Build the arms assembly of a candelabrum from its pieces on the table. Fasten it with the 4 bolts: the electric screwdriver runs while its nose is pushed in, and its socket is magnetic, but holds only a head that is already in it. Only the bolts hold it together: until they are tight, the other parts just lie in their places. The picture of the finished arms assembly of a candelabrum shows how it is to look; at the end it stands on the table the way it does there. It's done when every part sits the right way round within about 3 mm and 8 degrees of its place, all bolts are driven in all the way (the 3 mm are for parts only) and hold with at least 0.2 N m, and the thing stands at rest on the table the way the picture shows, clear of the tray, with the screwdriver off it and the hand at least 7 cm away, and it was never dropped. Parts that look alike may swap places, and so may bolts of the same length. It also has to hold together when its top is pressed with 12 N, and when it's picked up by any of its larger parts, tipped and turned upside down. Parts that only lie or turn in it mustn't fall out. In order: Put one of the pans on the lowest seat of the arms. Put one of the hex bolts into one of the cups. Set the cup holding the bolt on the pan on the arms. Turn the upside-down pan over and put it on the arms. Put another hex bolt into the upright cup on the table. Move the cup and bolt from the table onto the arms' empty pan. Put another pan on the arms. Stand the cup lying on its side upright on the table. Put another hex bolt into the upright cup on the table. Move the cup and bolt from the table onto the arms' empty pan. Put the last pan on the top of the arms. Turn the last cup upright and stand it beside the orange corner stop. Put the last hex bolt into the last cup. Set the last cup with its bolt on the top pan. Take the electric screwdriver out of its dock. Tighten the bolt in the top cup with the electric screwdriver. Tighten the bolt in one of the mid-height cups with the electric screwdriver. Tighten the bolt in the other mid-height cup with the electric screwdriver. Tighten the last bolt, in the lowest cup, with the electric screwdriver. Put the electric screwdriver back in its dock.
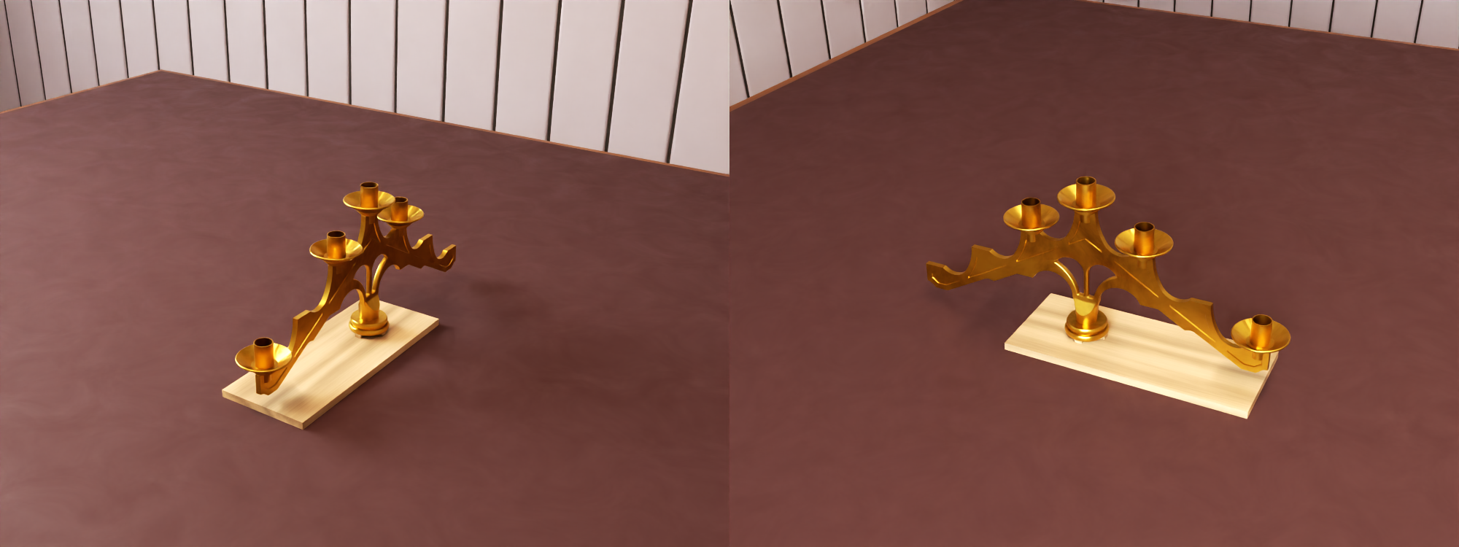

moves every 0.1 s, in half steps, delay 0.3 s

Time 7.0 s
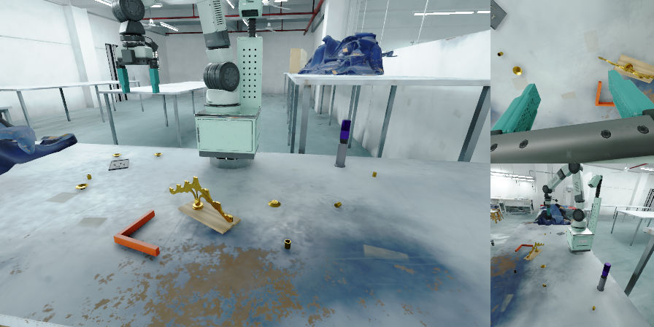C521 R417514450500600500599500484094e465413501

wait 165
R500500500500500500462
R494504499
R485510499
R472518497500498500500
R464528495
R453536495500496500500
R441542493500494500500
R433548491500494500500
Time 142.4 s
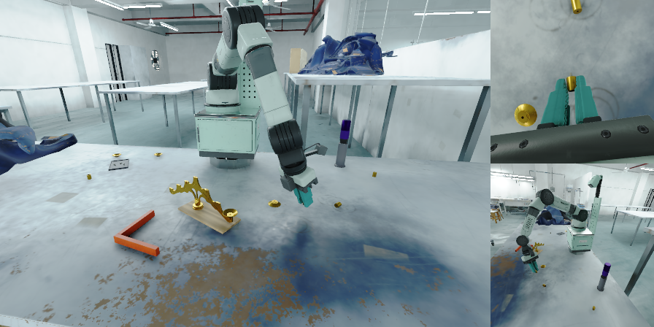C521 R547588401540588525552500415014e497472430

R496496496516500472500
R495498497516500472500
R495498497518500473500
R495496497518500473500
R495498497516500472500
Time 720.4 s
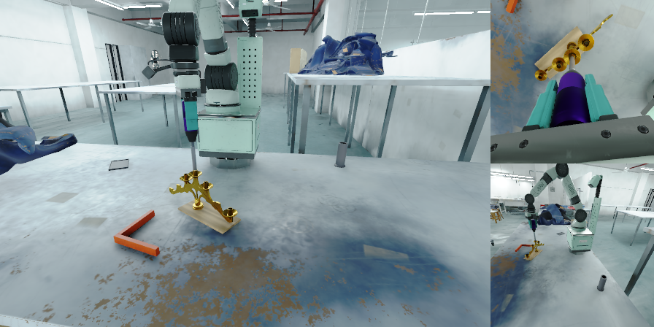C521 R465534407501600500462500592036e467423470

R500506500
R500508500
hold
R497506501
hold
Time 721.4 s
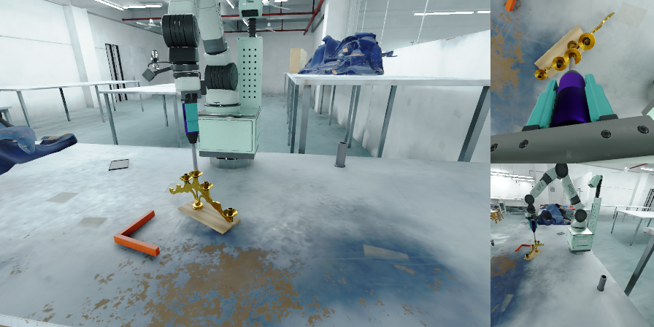C521 R466535407502600500462500592036e466423470

hold
Re485502499
hold
hold
hold
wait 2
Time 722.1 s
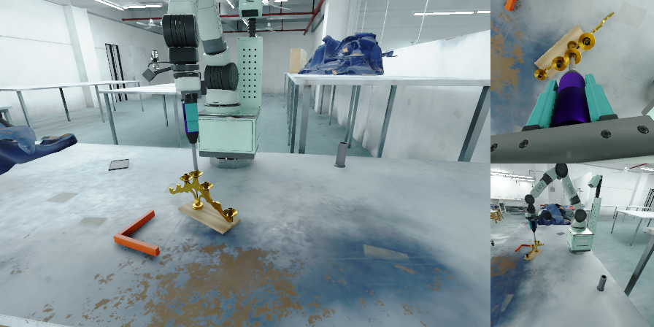C521 R466535407502600500462500592036e464424470

hold
hold
R497502501
R497498501
R496496500
R496494500
R496494498
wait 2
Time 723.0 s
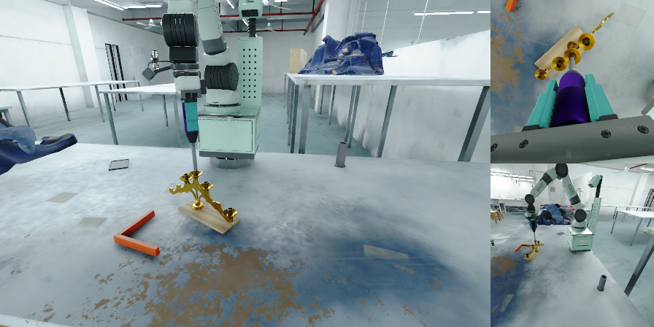C521 R465534407501600500462500592036e464423470

hold
hold
hold
hold
R502498501
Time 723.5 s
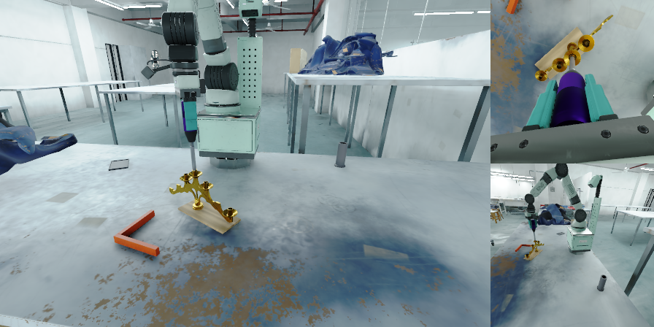C521 R465534407501600500462500592036e464423470

hold
hold
R500500500
R500502500
R500504500
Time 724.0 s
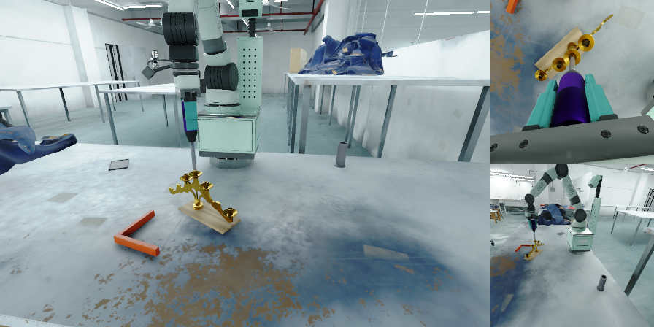C521 R465534407501600500462500592036e465423470

R500504500
R497504501
R497506501
R497508501
hold
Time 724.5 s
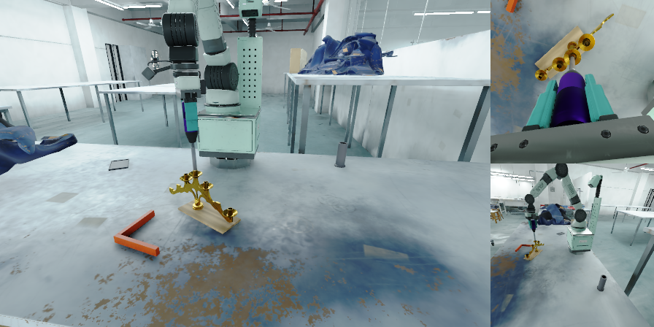C521 R465534407502600500462500592036e464424470

hold
hold
R500504500
hold
hold
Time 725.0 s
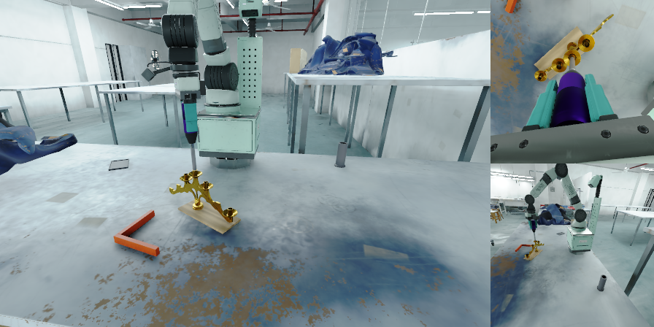C521 R465535407501600500462500592036e464424470

hold
hold
hold
Re478504500
hold
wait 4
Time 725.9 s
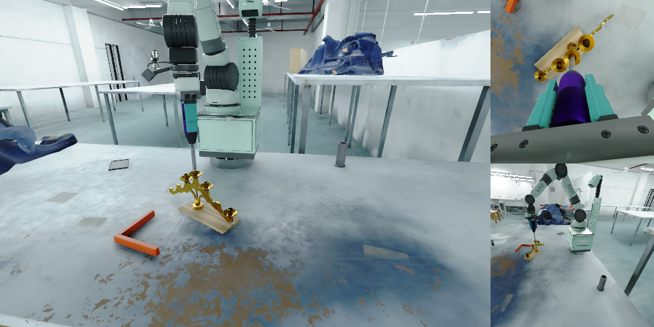C521 R465535407501600501462500592036e461424470

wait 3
R500506500
hold
R499506502
R499506502
R500508500
hold
hold
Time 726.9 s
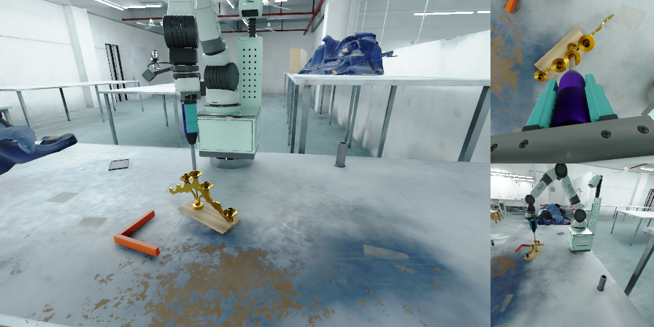C521 R465535407501600500462500592036e461424470

hold
hold
R499508502
hold
hold
